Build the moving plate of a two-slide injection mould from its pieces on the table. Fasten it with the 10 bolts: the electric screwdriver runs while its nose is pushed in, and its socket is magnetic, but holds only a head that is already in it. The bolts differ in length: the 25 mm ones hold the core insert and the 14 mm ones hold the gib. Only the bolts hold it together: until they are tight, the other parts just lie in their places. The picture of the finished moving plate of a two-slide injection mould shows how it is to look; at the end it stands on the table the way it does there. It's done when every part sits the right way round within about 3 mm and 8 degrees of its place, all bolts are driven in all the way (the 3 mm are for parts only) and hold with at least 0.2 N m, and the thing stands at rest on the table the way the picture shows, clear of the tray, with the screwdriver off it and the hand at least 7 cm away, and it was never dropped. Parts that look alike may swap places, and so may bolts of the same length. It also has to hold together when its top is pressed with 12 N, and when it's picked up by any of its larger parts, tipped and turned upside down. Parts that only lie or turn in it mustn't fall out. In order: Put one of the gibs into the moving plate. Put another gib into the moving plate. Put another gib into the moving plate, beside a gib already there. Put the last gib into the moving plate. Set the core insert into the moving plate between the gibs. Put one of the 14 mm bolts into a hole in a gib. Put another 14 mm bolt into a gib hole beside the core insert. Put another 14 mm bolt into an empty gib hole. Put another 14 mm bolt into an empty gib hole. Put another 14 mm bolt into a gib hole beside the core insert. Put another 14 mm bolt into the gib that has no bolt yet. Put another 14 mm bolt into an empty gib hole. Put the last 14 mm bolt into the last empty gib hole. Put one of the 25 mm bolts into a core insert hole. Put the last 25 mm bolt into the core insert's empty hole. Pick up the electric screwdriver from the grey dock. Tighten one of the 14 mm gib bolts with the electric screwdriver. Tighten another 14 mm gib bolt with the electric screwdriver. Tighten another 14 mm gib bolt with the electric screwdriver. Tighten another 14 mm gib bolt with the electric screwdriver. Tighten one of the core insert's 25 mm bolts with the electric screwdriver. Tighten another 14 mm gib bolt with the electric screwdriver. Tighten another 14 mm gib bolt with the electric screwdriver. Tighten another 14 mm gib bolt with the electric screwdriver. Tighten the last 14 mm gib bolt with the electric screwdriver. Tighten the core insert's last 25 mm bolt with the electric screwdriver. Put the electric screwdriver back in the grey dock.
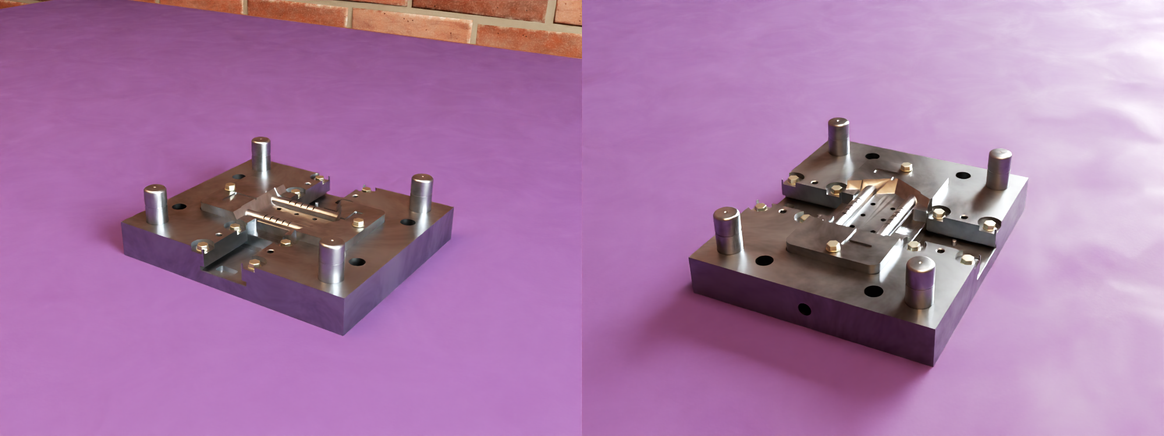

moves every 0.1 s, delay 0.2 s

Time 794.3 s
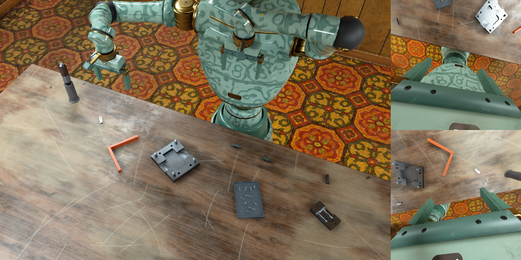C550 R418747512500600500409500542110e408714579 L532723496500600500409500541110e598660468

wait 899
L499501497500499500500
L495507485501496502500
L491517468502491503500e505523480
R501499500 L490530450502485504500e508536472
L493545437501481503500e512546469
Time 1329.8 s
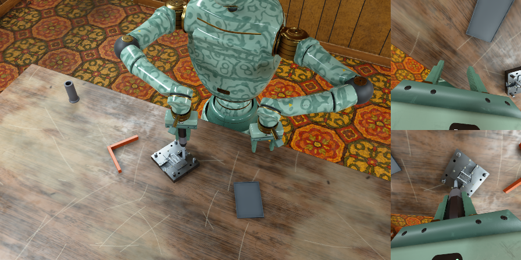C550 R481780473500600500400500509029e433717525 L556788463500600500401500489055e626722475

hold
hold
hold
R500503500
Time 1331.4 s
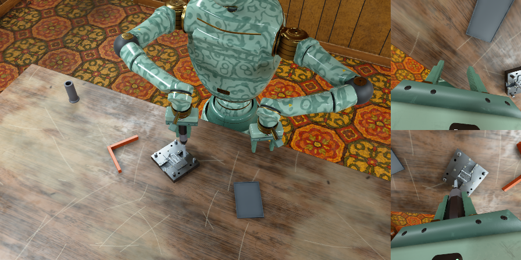C550 R483775474500600500400500509029e434713525 L556788462500600500401500489055e626722475

R505498504
hold
hold
R500499500
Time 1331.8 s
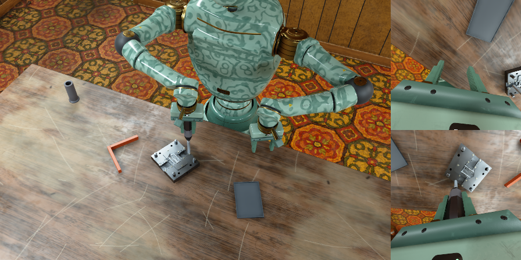C550 R486774476500600500400500509029e435712525 L556788462500600500401500489055e626722475

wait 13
R500499501
R500501502
R500502503
R501503504
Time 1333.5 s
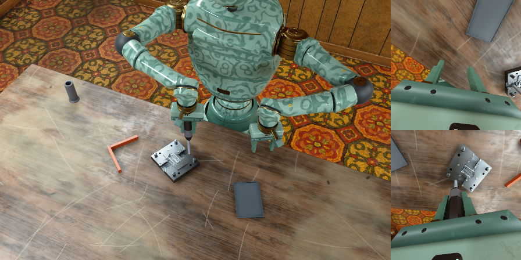C550 R486774476500600500400500509029e435712525 L556788462500600500401500489055e626722475

R501504503
R500504502
R500503501
R500502501
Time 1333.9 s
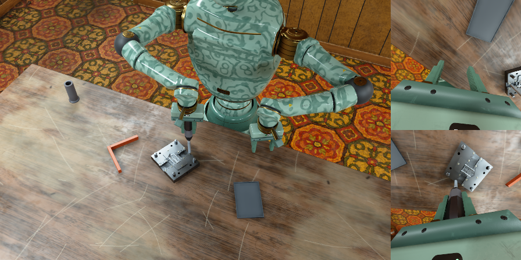C550 R486775477500600500400500509029e434713525 L556788462500600500401500489055e626722475

R501501501
R501501501
hold
R500501500
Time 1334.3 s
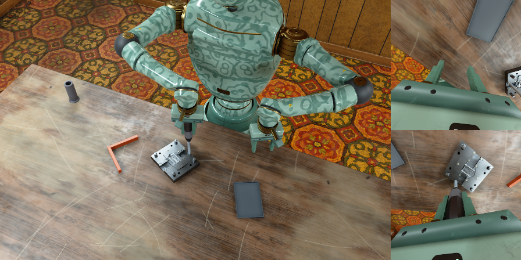C550 R486777477500600500400500509029e434714525 L556788462500600500401500489055e626722475

R500501500
hold
R500502501
R500503501
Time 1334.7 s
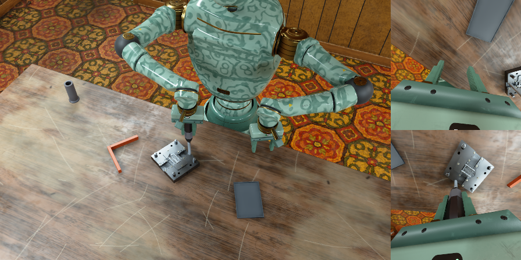C550 R486778477500600500400500509029e434714525 L556788462500600500401500489055e626722475

hold
R500503500
R500504500
hold
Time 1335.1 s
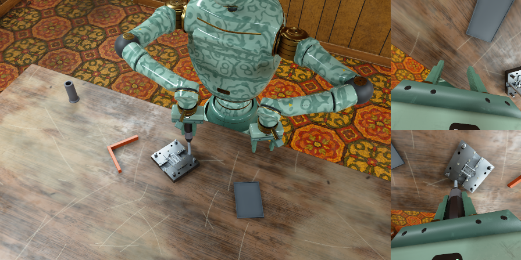C550 R486778477500600500400500509029e434714525 L556788463500600500401500489055e626722475

R500503501
hold
hold
hold
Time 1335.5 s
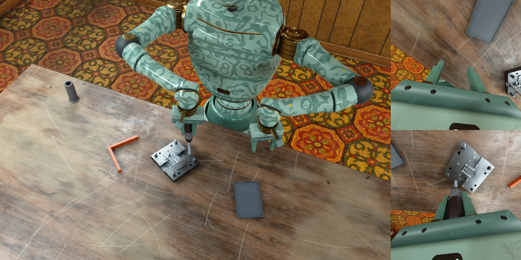C550 R486778477500600500400500509029e434715525 L556788463500600500401500489055e626722475

R500503500
hold
hold
R500503501
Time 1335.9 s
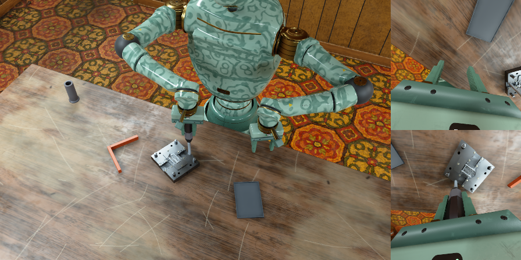C550 R486779477500600500400500509029e434715525 L556788463500600500401500489055e626722475

hold
hold
R500503500
hold
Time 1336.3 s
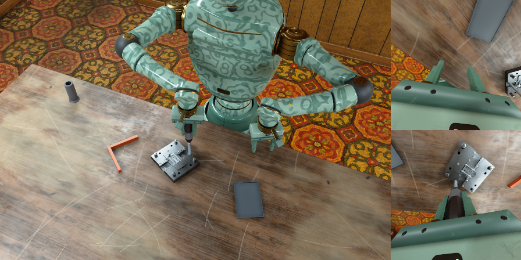C550 R486779477500600500400500509029e434715525 L556788463500600500401500489055e626722475

hold
R500503501
hold
hold
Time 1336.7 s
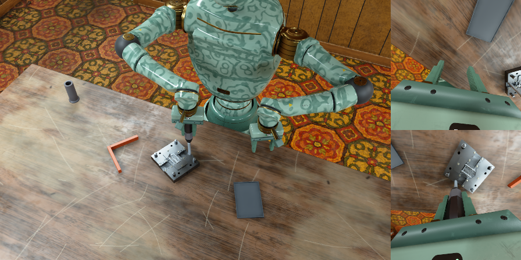C550 R486779477500600500400500509029e434715525 L556788463500600500401500489055e626722475

R500503500
hold
hold
R500503501
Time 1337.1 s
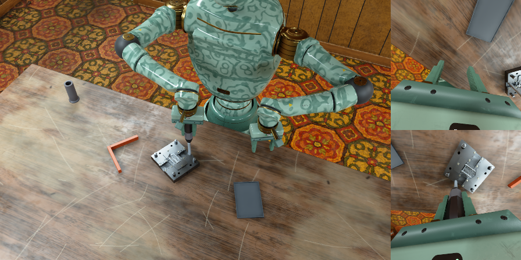C550 R486779477500600500400500509029e434715525 L556788463500600500401500489055e626722475

hold
hold
R500504500
hold
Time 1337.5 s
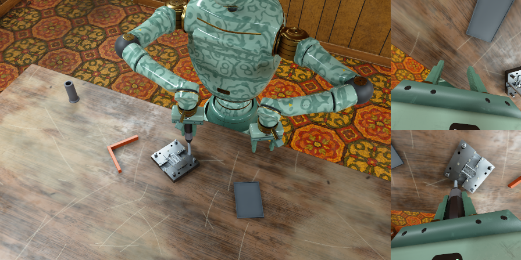C550 R486779477500600500400500509029e434715525 L556788463500600500401500489055e626722475

hold
R500503501
hold
hold
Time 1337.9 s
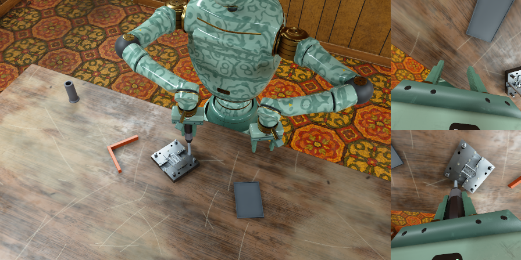C550 R486779477500600500400500509029e434715525 L556788463500600500401500489055e626722475

hold
hold
hold
R500504500
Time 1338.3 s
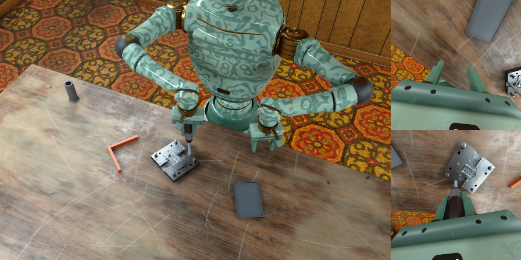C550 R486779477500600500400500509029e434715525 L556788463500600500401500489055e626722475

hold
hold
hold
hold
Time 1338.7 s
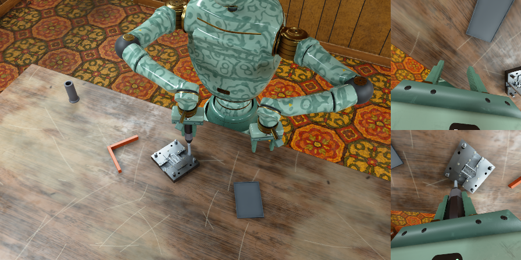C550 R486780477500600500400500509029e434715525 L556788463500600500401500489055e626722475

hold
hold
hold
R500503501
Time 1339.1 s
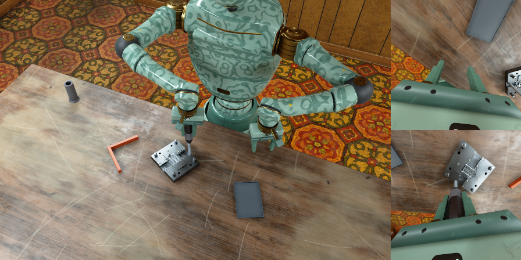C550 R486780477500600500400500509029e434715525 L556788463500600500401500489055e626722475

hold
hold
R500504501
hold
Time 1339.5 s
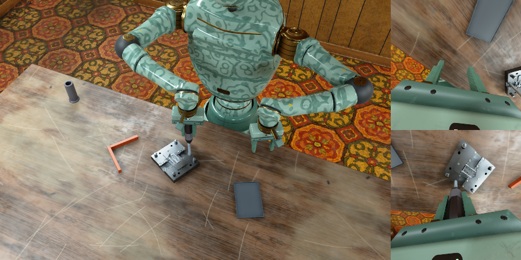C550 R486780477500600500400500508029e434715525 L556788463500600500401500489055e626722475

hold
hold
hold
hold
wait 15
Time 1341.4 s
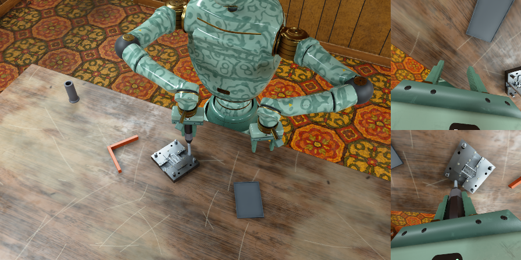C550 R486780477500600500400500509029e434715525 L556788463500600500401500489055e626722475

hold
hold
hold
hold
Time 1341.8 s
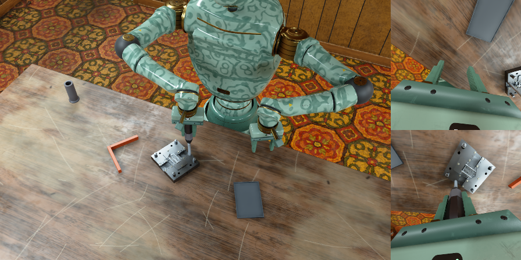C550 R486780477500600500400500509029e434715525 L556788463500600500401500489055e626722475

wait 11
R500503500
R500501500
R500497501
R499491502
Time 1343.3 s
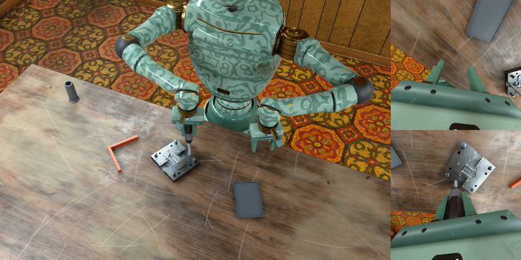C550 R486780477500600500400500509029e434715525 L556788463500600500401500489055e626722475

R496487504
R491482510
R489486513
R489492512
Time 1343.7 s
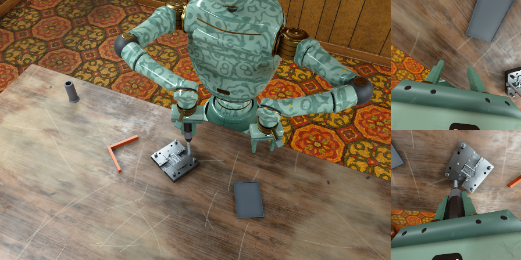C550 R486777478500600500400500509029e433713526 L556788462500600500401500489055e626722475

R491497508
R495499505
R498499503
R499499502
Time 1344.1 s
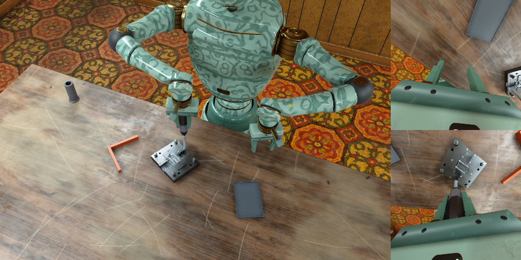C550 R481773482500600500400500509029e429711530 L556788462500600500401500489055e626722475

hold
hold
hold
hold
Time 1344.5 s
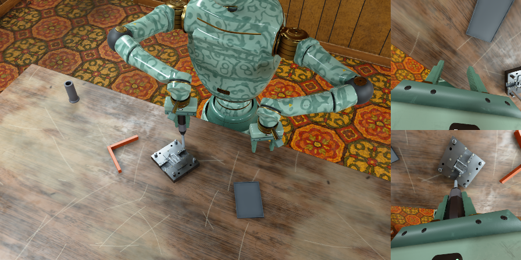C550 R481774483500600500400500509029e428711530 L556788462500600500401500489055e626722475

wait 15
R500499501
R500500502
R501502503
R501504503
R501504503
R501504503
R500503502
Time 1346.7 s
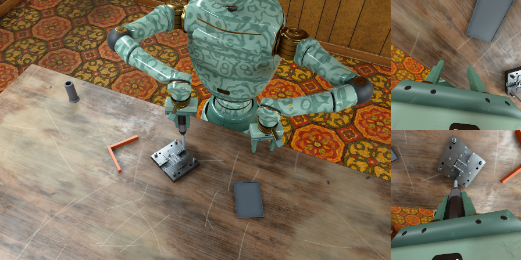C550 R481775484500600500400500509029e428711530 L556788462500600500401500489055e626722475

R500502501
R500501500
R500501500
hold
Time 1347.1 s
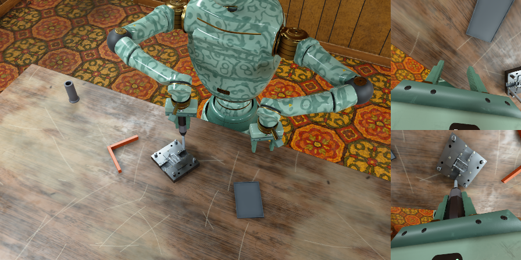C550 R481777484500600500400500509029e427713530 L556788462500600500401500489055e626722475

R500501501
R500502501
hold
R500503501
R500504501
